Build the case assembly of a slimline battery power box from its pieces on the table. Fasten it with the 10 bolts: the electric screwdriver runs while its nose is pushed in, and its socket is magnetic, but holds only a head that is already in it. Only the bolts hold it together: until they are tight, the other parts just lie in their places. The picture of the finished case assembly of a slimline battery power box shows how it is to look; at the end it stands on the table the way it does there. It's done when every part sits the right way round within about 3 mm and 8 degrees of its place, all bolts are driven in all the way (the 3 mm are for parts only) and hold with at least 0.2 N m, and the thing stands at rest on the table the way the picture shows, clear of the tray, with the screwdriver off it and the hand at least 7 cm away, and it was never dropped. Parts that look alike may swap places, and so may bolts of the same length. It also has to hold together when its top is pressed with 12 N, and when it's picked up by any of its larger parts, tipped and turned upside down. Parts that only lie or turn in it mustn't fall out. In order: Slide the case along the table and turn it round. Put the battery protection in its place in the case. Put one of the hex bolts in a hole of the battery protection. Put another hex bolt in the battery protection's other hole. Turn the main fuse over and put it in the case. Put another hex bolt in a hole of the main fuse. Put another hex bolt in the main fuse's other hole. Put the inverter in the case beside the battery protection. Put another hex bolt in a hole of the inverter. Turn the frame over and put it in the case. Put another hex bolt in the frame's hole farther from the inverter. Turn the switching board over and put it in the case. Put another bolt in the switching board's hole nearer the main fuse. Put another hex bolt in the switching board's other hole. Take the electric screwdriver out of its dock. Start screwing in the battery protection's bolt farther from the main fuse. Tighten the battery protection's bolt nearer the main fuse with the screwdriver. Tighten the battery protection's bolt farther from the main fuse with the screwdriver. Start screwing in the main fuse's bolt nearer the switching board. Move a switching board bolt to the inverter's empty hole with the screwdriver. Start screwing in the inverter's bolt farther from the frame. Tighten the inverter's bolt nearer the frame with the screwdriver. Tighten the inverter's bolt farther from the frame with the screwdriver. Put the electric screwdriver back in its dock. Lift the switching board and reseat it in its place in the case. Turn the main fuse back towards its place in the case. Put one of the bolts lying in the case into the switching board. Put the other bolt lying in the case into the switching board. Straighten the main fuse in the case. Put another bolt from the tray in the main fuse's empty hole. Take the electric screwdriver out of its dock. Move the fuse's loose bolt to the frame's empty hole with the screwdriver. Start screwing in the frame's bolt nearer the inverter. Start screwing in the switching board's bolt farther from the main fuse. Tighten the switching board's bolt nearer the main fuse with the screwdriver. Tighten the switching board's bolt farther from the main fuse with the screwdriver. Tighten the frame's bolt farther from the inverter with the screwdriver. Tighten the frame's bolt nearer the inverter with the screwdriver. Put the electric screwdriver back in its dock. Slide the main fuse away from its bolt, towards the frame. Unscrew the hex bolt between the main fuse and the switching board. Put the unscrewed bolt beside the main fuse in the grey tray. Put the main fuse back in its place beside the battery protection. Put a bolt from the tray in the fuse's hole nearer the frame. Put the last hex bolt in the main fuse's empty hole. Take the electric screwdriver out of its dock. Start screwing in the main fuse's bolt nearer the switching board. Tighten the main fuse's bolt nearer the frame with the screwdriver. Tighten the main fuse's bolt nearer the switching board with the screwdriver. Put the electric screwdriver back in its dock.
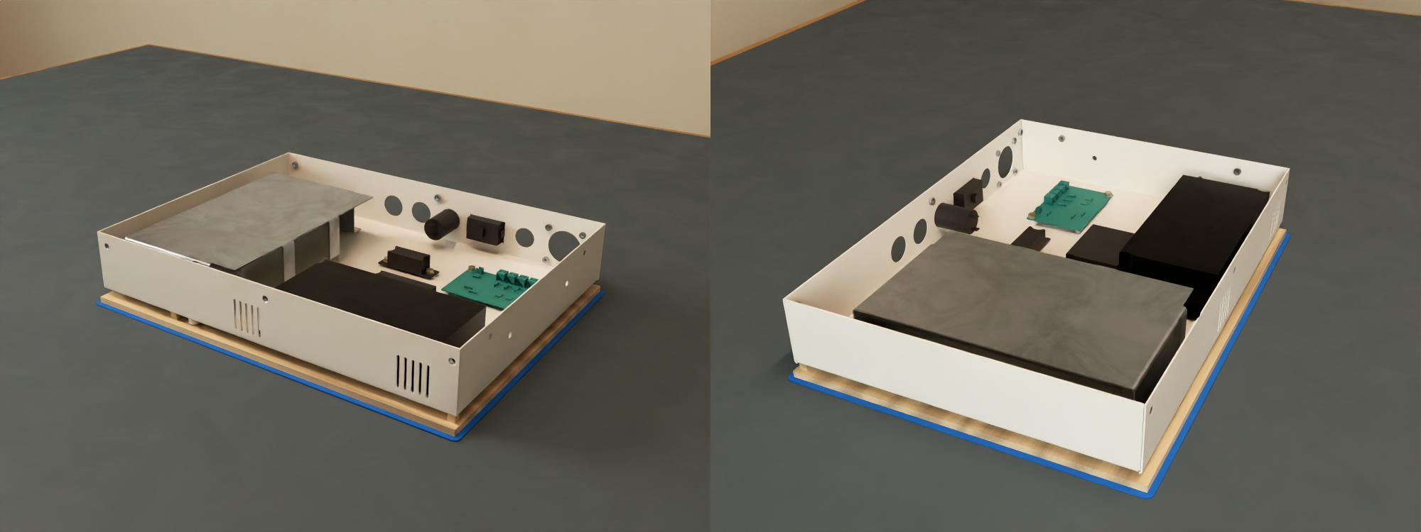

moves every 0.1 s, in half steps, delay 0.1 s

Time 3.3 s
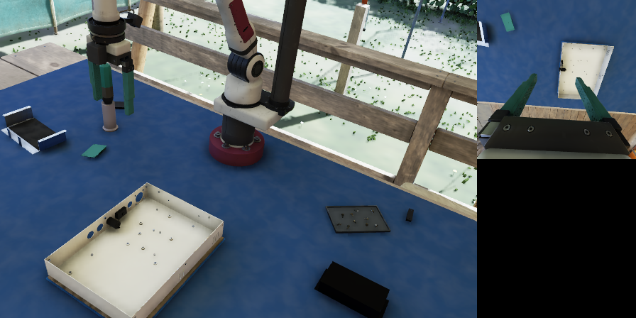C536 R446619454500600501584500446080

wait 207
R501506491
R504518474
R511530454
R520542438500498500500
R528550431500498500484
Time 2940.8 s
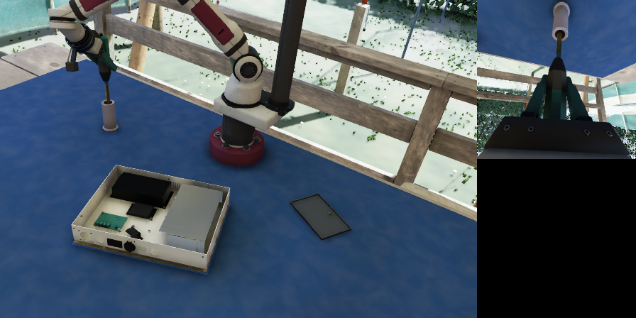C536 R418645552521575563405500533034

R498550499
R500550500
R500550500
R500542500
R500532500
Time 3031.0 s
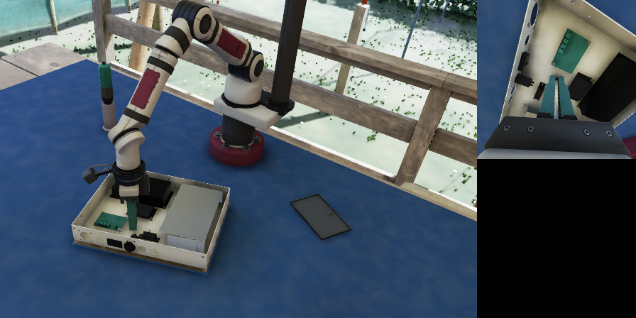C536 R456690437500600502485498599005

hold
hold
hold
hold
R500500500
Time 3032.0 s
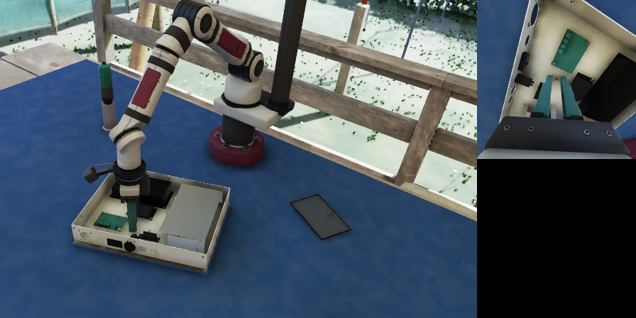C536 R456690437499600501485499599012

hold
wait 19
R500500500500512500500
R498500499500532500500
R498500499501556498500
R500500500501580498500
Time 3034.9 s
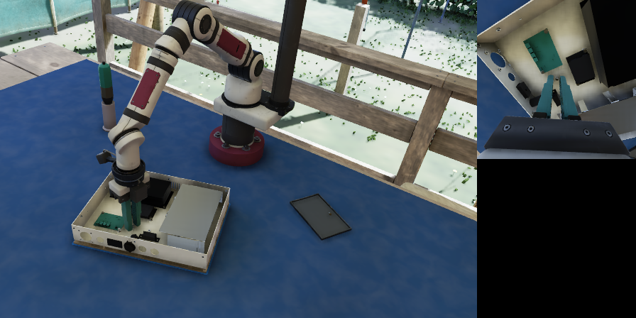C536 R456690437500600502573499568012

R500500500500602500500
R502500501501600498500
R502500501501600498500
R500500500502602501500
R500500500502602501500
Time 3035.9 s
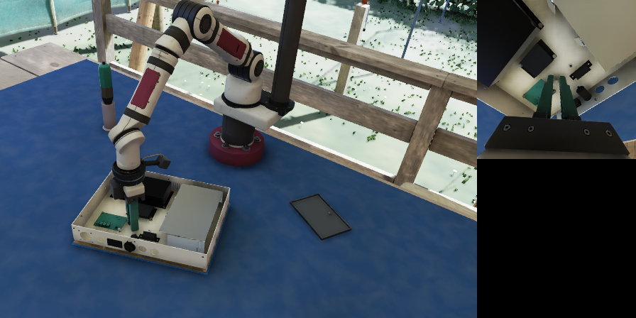C536 R457690437501600500541500409012

R498498499500600500500
R500498500500602500500
R500500500500602500500
R500500500500600500500
R500500500500600500500
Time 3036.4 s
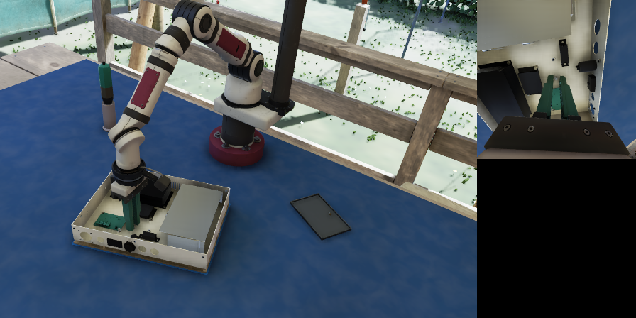C536 R456690437500600500449500414012

R500500500500602500500
R500500500500602500500
R500500500500602500500
R500500500500602500500
R500500500500590500500
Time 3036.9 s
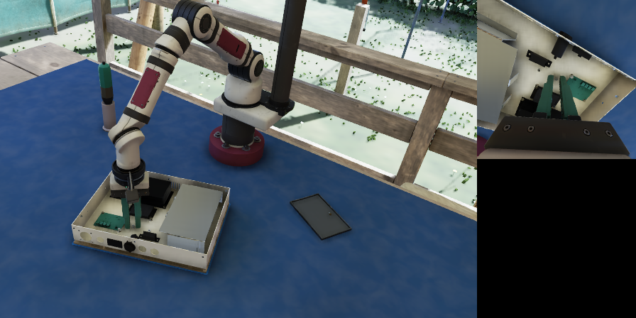C536 R456690437500600500400500491012

R500500500500568500500
R499500502500544500500
hold
R500500500500504500500
hold
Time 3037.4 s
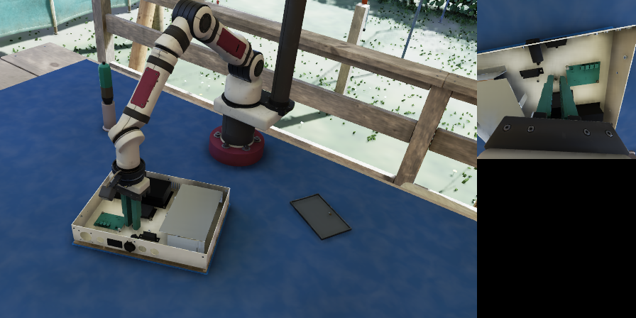C536 R456690437499600500410500544012

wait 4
R500500500500500500497
R500500500500500500497
R500500500500500500505
R500500500500500500505
R500500500500500500505
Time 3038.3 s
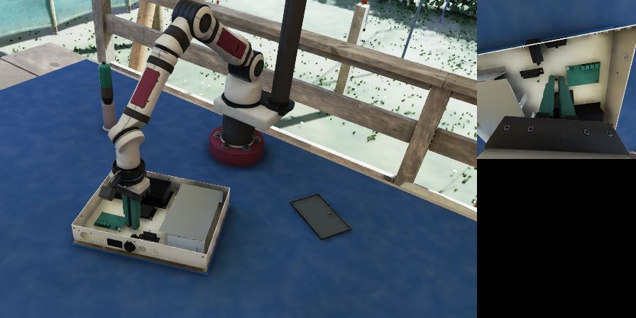C536 R456690437499600500410500544007

R498500499502500501505
R498500499
hold
hold
hold
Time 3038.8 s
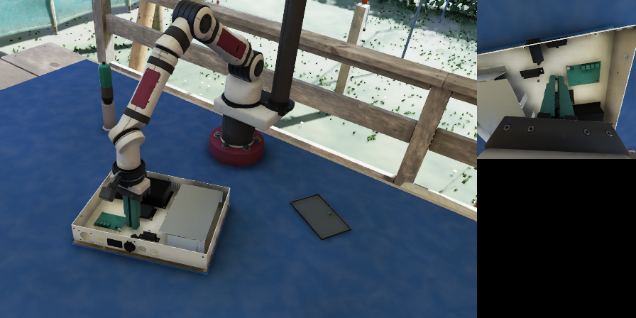C536 R456690437499600501410499544005

hold
hold
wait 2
R498500499499492502500
R498500499499472502500
R498500499498448499500
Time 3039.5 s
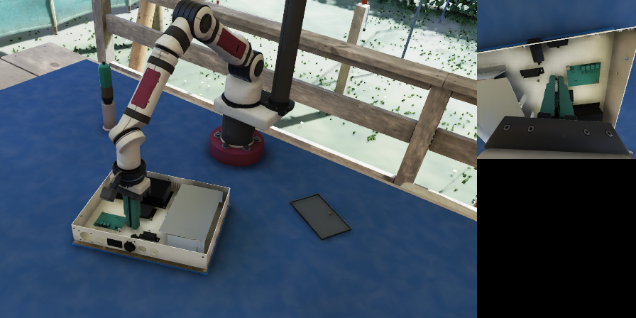C536 R456690437499600500408499540005

R498500499498422499500
R498500499499406502500
R498500499499400502500
R498500499500398500500
R500500500500398500500
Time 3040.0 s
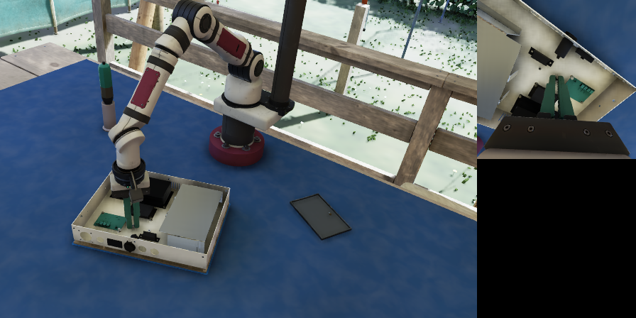C536 R456690437500600500407500463005

R500500500499398502500
R500500500498398499500
R500500500500398500500
R500500500500398500500
R500500500500398500500
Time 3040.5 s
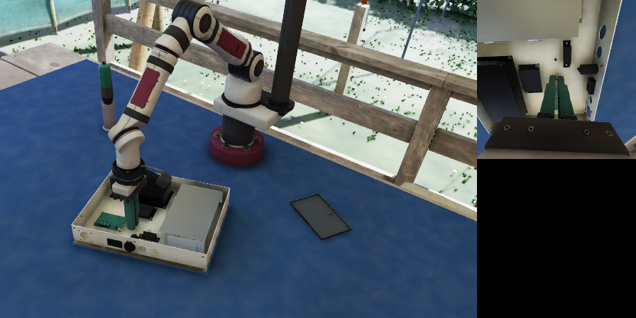C536 R457690437501600499476500403005

R500502500500398500500
R500502500500400500500
R500502500500400500500
R500502500500398500500
R500502500500398500500
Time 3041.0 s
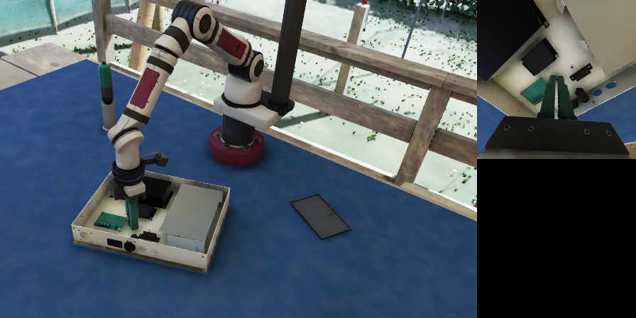C536 R457690437501600501565500424005

R500500500500398500500
R500500500499400502500
R500500500499400502500
R500500500500398500500
R500500500500398500500
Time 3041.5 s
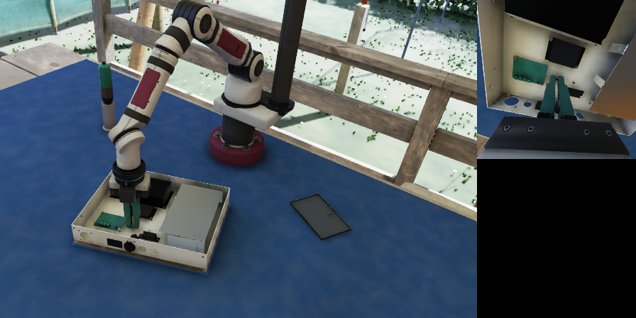C536 R457690437501600501600499509005

R499500502498398499500
R499502502498400499500
R500502500499400502500
R500502500500398503500
R498502499500398500500
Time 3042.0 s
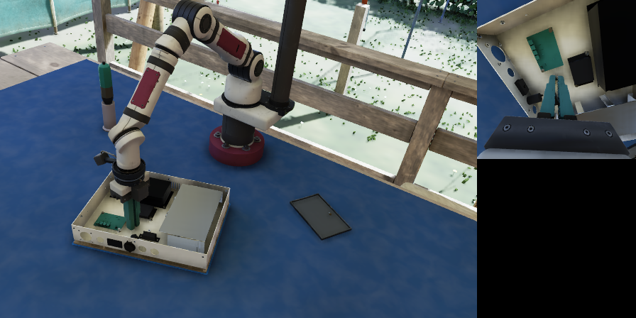C536 R457690437500600501551499586005

R498502499500406500500
R498502499497426500500
R498502499497452500500
R498502499500476500500
hold
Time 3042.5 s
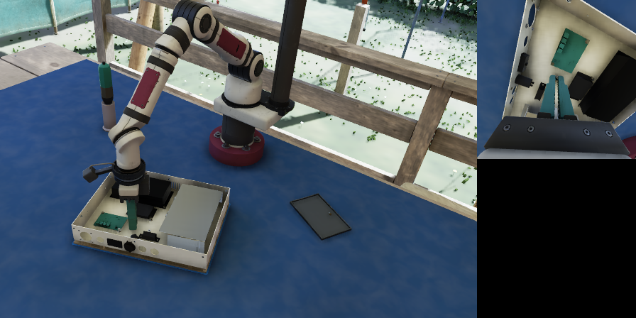C536 R456690437500600501486499599005

hold
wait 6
R500500500
hold
R500498500
hold
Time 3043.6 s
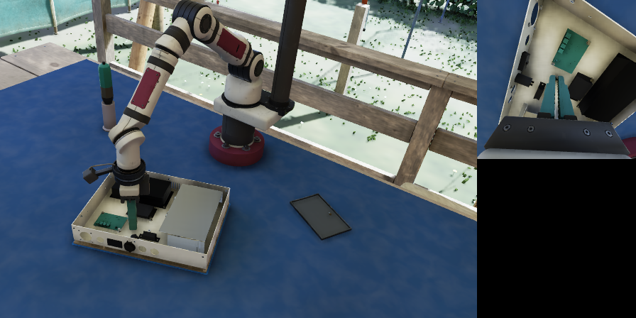C536 R456690437499600501484499599005

hold
hold
R500496500
hold
hold
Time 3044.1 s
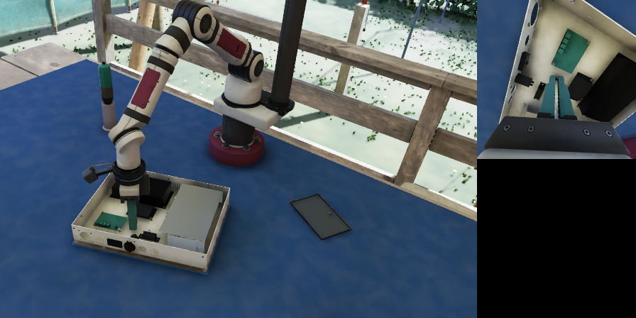C536 R456690437499600501485499599005

hold
hold
hold
hold
R500500500
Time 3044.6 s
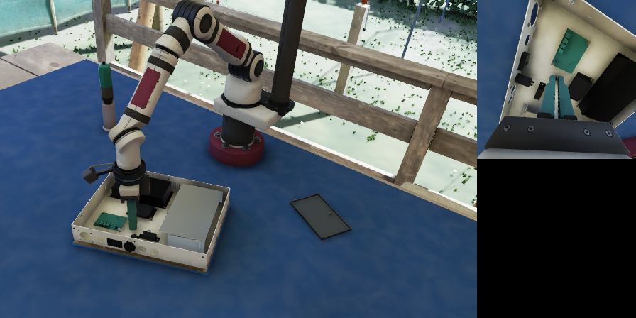C536 R456690437499600501485499599005

R500502500500500500515
R500502500500500500507
hold
hold
hold
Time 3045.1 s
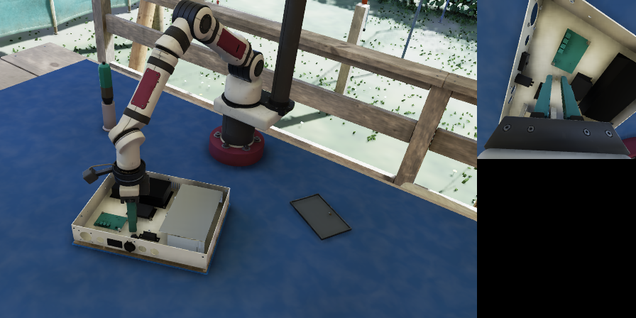C536 R456690437499600501485499599012

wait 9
R500498500
hold
hold
hold
hold
hold
hold
hold
R500500500500502500500
R500500500500518500500
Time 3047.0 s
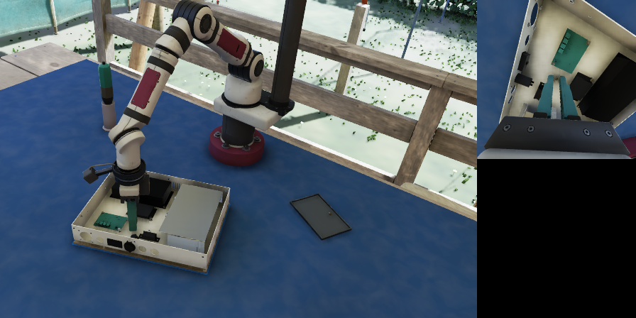C536 R456690437499600501485499599012

R498500499500538500500
R498500499500564500500
R500500500500586500500
R502500501502598501500
R500500500502602501500
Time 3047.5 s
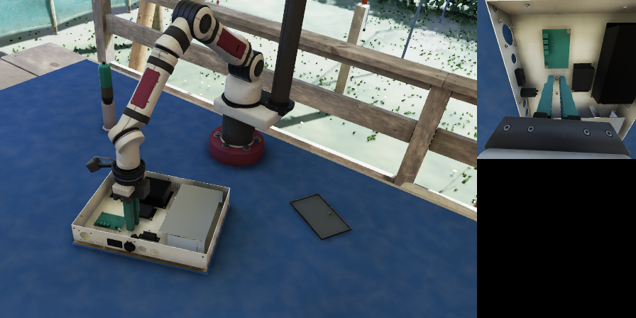C536 R456690437500600501539499592012

R500500500500602500500
R500500500500602500500
R500500500500602500500
R500500500501600498500
R500500500501600498500
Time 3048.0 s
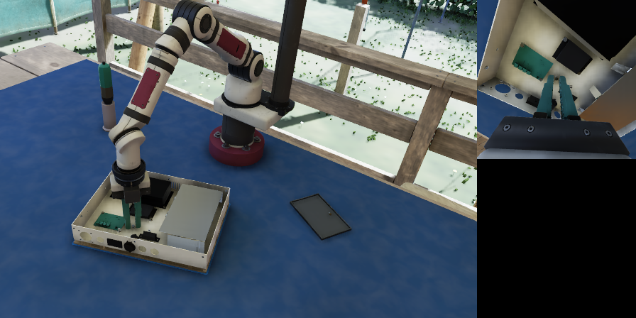C536 R457690437500600501598499522012

R500500500502602501500
R502500501502602501500
R500500500500602500500
R500500500500600500500
R500500500500600500500
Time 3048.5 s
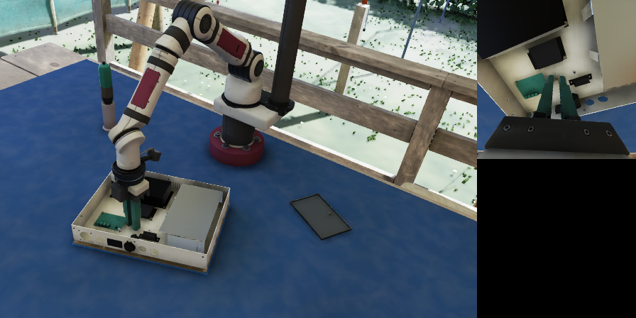C536 R457690437501600501574500433012

R500500500500602500500
R500500500500602500500
R500500500500600500500
R500500500500600500500
R500500500500602500500
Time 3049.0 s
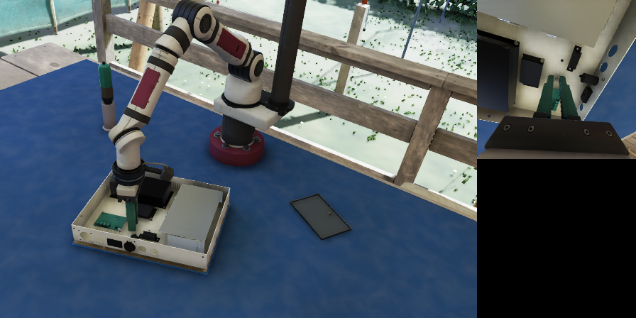C536 R457690437500600500489500401012

R500500500500602500500
R500500500500600500500
R500500500500600500500
R500500500500602500500
R498500499500602500500
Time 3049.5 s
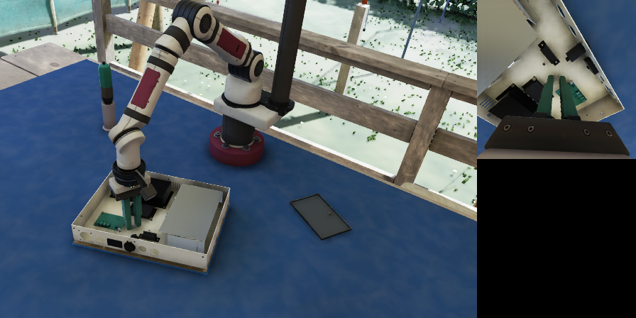C536 R457690437500600500413500451012

R498500499500602500500
R500500500500600500500
R500500500500584500500
R500500500500562500500
R500500500500536500500
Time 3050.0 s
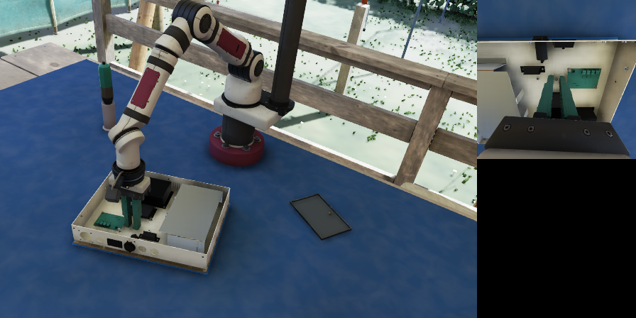C536 R456690437500600500406500535012

hold
hold
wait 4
R500500500500500500497
hold
hold
